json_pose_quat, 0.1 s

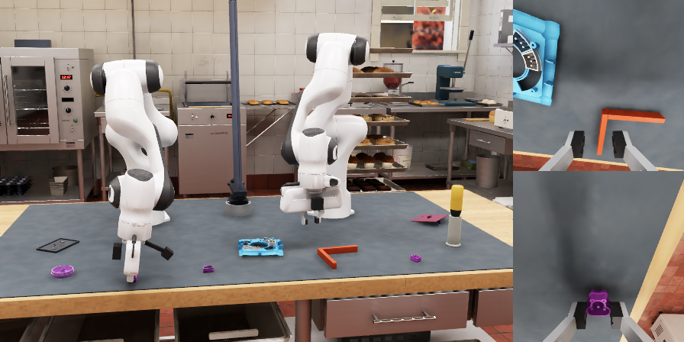R 641 -374 24, 1 -13 -99, 100 3 0, 25. L 465 174 103, 1 0 -100, -18 98 0, 30. Camera 2123 -259 612, -97 15 -20, 15 99 0
{"right": {"position": [0.641, -0.374, 0.024], "rotation": [0.047, 0.694, 0.717, -0.044], "gripper": 0.025}, "left": {"position": [0.465, 0.174, 0.103], "rotation": [0.003, -0.092, 0.996, 0.000], "gripper": 0.030}}

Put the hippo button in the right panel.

{"right": {"rotation": [0.047, 0.694, 0.717, -0.045], "gripper": 0.000}, "left": {"position": [0.487, 0.224, 0.108], "rotation": [0.003, -0.096, 0.995, 0.001]}}
